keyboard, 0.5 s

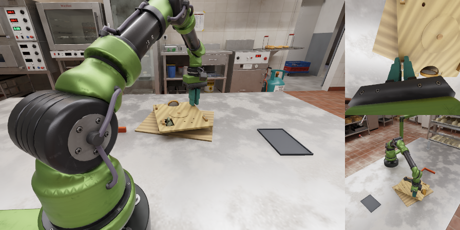R 94 256 680, 0 100 0, -92 0 -38, 12. Camera 314, -1 43 90, 100 1 0

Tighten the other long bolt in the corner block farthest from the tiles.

> d4 w2 q42
